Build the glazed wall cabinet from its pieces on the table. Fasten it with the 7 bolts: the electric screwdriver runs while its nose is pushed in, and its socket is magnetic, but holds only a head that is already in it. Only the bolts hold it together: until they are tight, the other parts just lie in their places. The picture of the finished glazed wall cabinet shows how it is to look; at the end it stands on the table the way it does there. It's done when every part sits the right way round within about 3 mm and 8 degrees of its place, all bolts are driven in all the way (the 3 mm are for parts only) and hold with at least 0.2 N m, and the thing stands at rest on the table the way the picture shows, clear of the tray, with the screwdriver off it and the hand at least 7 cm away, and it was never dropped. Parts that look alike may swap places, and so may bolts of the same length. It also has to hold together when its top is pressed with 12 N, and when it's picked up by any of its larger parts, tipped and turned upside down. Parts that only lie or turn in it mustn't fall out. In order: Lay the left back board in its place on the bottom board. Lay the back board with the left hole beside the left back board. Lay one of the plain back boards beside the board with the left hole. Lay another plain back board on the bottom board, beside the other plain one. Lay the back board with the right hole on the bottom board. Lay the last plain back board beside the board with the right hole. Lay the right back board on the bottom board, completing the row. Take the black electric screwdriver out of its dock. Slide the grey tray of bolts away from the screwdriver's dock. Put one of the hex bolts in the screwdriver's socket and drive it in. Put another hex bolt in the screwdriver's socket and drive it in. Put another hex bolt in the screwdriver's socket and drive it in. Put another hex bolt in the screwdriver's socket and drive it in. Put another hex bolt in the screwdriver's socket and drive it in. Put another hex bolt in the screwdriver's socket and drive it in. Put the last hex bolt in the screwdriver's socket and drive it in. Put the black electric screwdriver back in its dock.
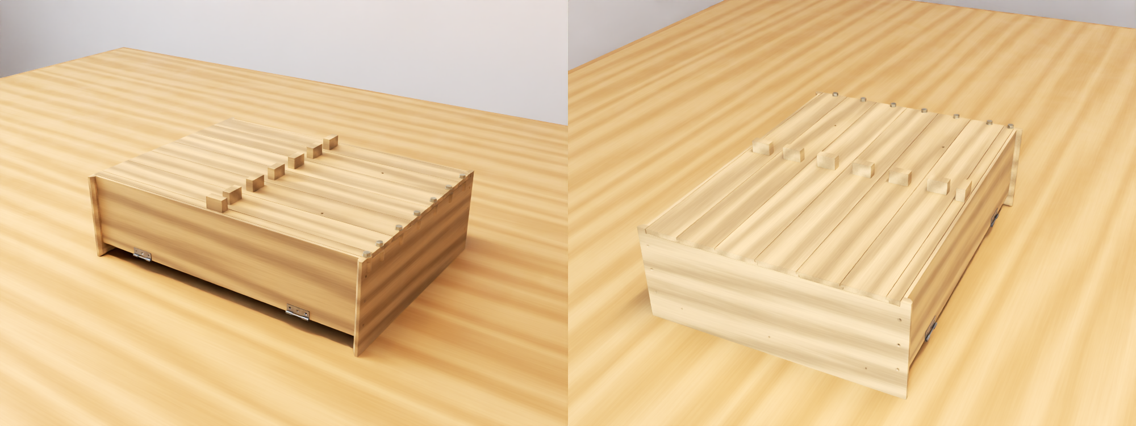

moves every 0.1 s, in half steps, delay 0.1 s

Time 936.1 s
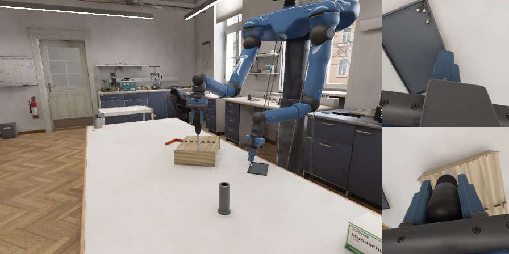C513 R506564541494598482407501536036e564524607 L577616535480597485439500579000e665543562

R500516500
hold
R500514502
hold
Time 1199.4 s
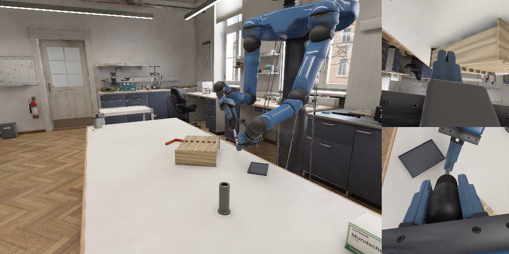C513 R557562557524572435427469439036e601543645 L560597535476570568404494472001e636532539

hold
hold
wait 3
L500500500500500500514
R502498500 L500500500500500500508
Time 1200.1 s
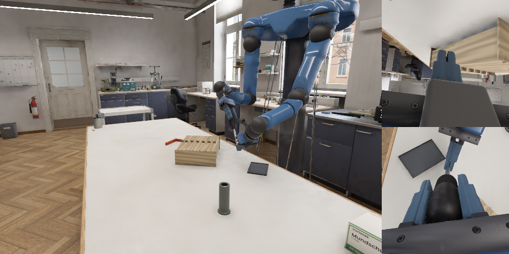C513 R556562557524572435427469439036e601543645 L560597535476570568404494472001e636532539

hold
hold
L502494496
L507482485
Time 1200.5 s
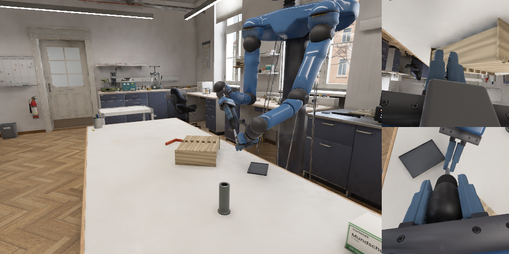C513 R557562557524572435427470439036e601543645 L560597534476570568404494472008e636532539

L510476475496502502500
L513478469490508501500
R498492504 L515492471478516502500
R491480511502502500500 L516510475463528505503
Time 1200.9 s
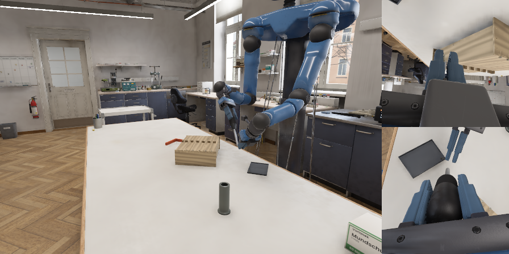C513 R556561557524572435427470439036e601543645 L563593528479575562403491479008e638532538

R469470511506512497500 L516526481455536508503
R434468500513526495500 L514530479453538508503
R409472487519536494500 L512530479451538507503
R402476479521540492500 L510530477451538507496
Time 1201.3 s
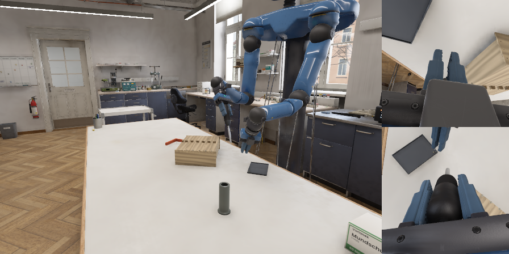C513 R544555557516578439416478450036e592542638 L566599524489592537402483512011e640535544

R402480479521542490500 L510532477451538505495
R401480483523544492500 L510528477451538505500
R401482487523544492500 L510524477451538507495
R401488487521544492500 L508524477451536509500
